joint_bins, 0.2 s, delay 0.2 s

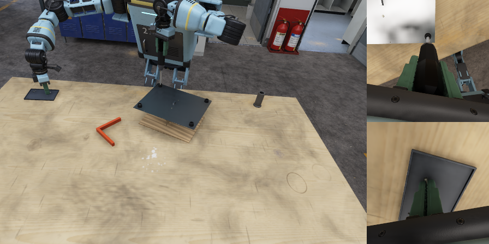R joints 96 67 -99 80 -92 64 -122, 480 -506 15, 0 0 -100, 69 73 0, 2. L joints 124 29 -79 127 107 -97 76, 330 83 307, 0 0 -100, -40 -91 0, 33. Torso joints 435. Base. Camera 1400 411 837, -75 -13 -65, -25 96 10

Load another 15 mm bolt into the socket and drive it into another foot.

128 128 128 128 128 128 128 0 128 128 128 128 127 128 128 0 128 128 128 128
